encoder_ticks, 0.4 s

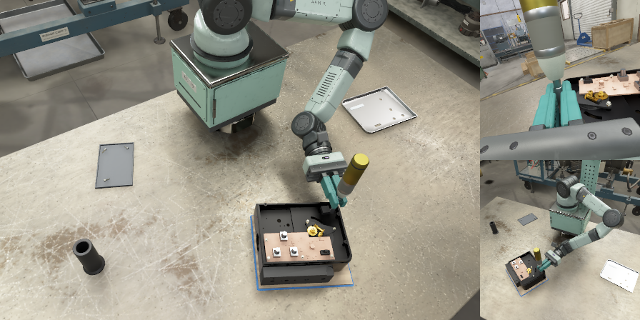R joints -69 92 -40 125 -117 55 47, 473 -6 115, 92 -39 -5, -39 -92 -3, 10. Camera 662 -489 829, -46 40 -80, 57 82 8
1268,3095,1588,3474,713,2676,2584,10

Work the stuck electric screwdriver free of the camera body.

1268,3093,1586,3476,712,2678,2586,0
